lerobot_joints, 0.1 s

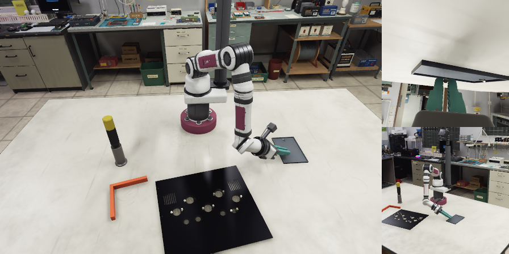R joints -23 58 112 66 70 -9, 239 330 29, -32 80 -51, -93 -38 -1, 6. Camera 883 -28 675, -78 -1 -62, 2 100 -3
{"j1.pos": -23.3, "j2.pos": 58.2, "j3.pos": 112.3, "j4.pos": 65.8, "j5.pos": 70.5, "j6.pos": -8.8, "grip.pos": 8}

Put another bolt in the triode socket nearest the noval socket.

{"j1.pos": -20.1, "j2.pos": 54.6, "j3.pos": 112.4, "j4.pos": 60.1, "j5.pos": 70.2, "j6.pos": -16.8, "grip.pos": 0}
